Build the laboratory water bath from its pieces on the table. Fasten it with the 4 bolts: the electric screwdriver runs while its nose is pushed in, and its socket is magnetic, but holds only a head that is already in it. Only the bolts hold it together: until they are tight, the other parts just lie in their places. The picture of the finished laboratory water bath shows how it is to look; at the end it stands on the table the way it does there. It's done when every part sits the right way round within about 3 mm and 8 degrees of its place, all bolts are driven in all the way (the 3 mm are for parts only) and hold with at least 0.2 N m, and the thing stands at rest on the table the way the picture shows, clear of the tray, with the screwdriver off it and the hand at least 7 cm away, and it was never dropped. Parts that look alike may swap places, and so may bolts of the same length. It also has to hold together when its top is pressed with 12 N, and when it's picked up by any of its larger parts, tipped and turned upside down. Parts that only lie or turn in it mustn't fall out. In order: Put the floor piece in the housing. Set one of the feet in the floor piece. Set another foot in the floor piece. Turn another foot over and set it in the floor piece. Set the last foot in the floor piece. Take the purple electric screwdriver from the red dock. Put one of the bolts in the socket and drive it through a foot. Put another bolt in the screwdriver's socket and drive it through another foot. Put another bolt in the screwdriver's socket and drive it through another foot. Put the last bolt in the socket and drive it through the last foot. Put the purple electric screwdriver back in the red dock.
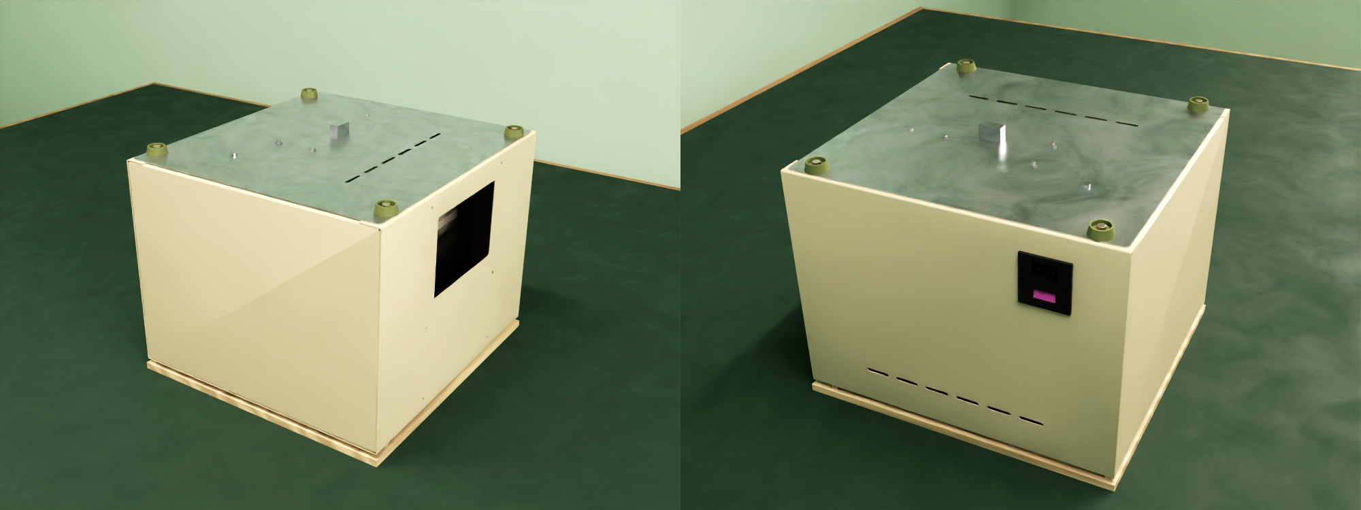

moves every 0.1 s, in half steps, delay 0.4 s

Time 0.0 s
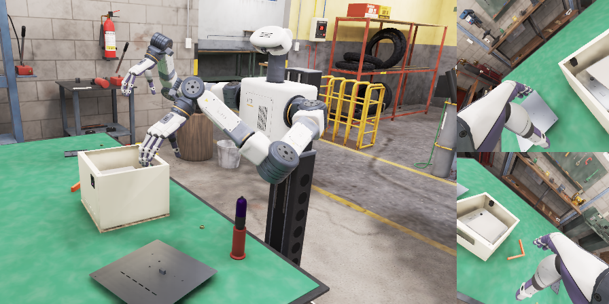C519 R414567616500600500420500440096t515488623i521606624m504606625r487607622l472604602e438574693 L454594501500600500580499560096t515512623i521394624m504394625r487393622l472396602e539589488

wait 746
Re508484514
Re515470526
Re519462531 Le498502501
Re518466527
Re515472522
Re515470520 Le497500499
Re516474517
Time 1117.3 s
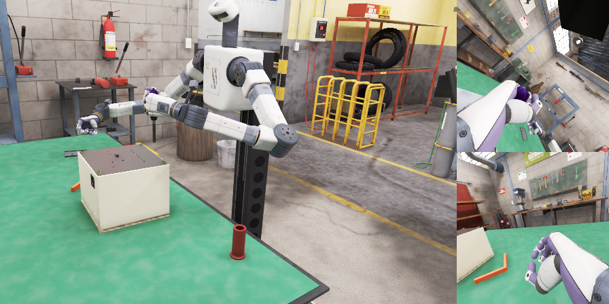C519 R342630657530560426424468444001t518536607i518559608m506543574r490540566l478539559e417601745 L433559570456491589588514545000t535436602i520462567m506463567r491467563l478469560e552593556

R469532524531518517500e488474522
R469530524533518517500
R467530525534516514500 Ll499491488
R466530523533516512500 Li501494491
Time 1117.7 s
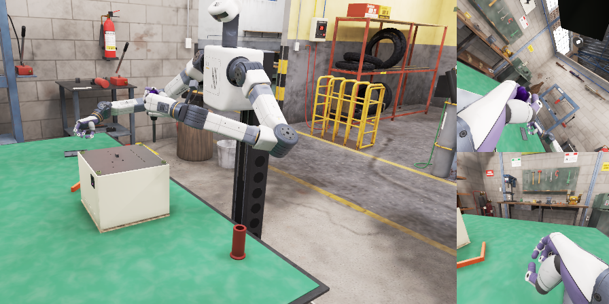C519 R334636663512577437422468447001t518535607i518559608m506543574r490540566l478539560e416599749 L433559570456491589588514545000t535436602i520462567m505463567r491467563l478469560e552593556

R466532523533518512500
R469532524535518511500
R468532522534518510500
R465534521535518507500 Lm500491492
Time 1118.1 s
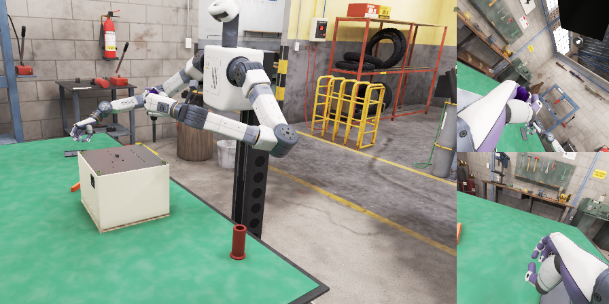C519 R328642667499588453419472449001t518535607i518559608m506543574r490540566l478539560e413594751 L433559570456491589588514545000t535436602i520462567m505463567r491467563l478469560e552593556

R463534522536518504500 Ll500491488
R464532523536516503500i500501500
R470528521533516501500
R475524517527514502500 Lr499490490
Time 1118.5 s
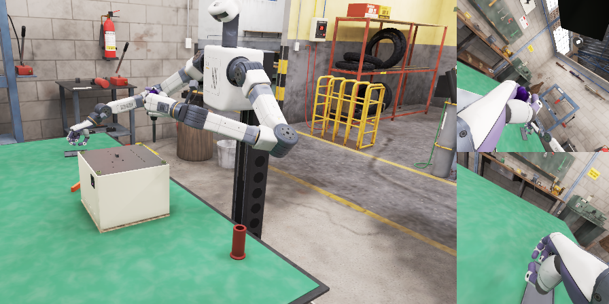C519 R320650673487597478414478454001t518535607i518559608m506543574r490540566l478539560e410593746 L433559570456491589588514545000t535436602i520462567m505463567r491467563l478469560e552593556

R484516509518508501500
hold
hold
hold
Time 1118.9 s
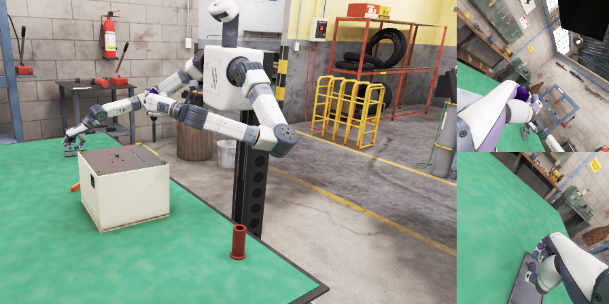C519 R314656678485599501410487459002t518535607i518560608m506543574r490540566l478539560e407594737 L433559570456491589588514545000t535436602i520462567m505463567r491467563l478469560e552593556

hold
hold
hold
hold
Lr499489491
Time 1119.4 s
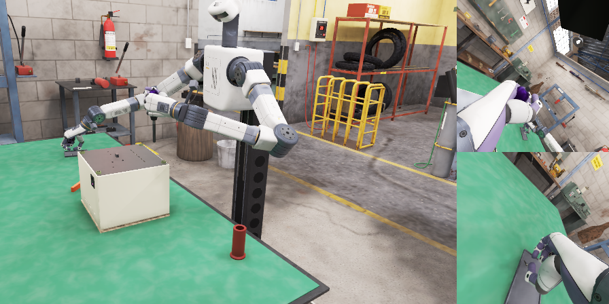C519 R313657679485599505409488460002t518535607i518560608m506543574r490540566l478539560e407594735 L433559570456491589588514545000t535436602i520462567m505463567r491467563l478469560e552593556

hold
hold
Lm500490492
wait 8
Lm500491492l501491488
hold
hold
hold
Lr498490491
Ll500491488
hold
hold
hold
hold
hold
Ll499492488
hold
Li500494490
hold
hold
hold
Lr499489491l500491488
hold
hold
hold
hold
Li501494491
Lm500491491l501491487
hold
hold
hold
hold
Ll500491488
hold
hold
hold
Li500493491m499491492
hold
hold
hold
hold
Ll499491488
hold
hold
hold
Lm500490492
hold
hold
hold
Li501494491l500491488
hold
hold
hold
Lr499490490
hold
R502506499
R501516497
R503524497
R501524497 Lm500491492
R500520500
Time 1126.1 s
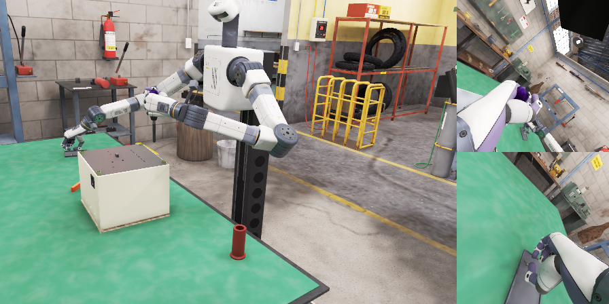C519 R313657679485599505409488460002t518535607i518560608m506543574r490540566l478539560e407594735 L433559570456491589588514545000t535436602i520462567m505463567r491467563l478469560e552593556

R500514500
R500510500
R500510500 Lr499489491
hold
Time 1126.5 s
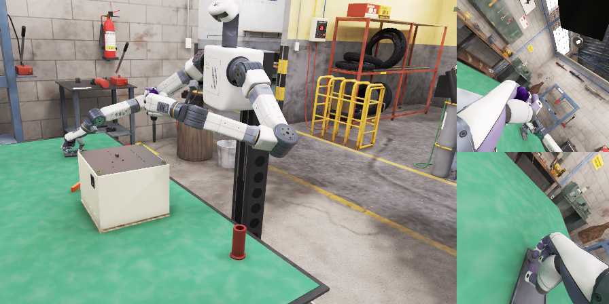C519 R313661678485599505409488460002t518535607i518560608m506543574r490540566l478539560e407595733 L433559570456491589588514545000t535436602i520462567m505463567r491467563l478469560e552593556

R500504500
Rt500499500
Ll501491487
hold
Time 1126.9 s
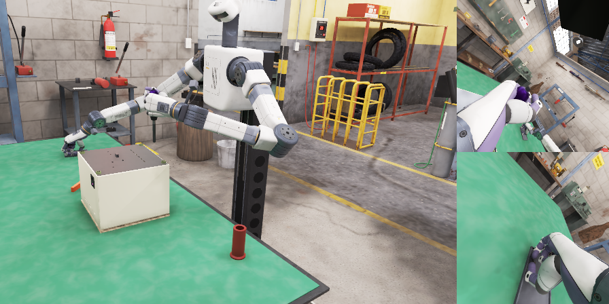C519 R313663678485599505409488460002t518535606i518560608m506543574r490540566l478539560e408596732 L433559570456491589588514545000t535436602i520462567m505463567r491467563l478469560e552593556

Rt500499501
hold
R501504502
R499506503t500499502
Ll500491488
hold
hold
Rt500498502
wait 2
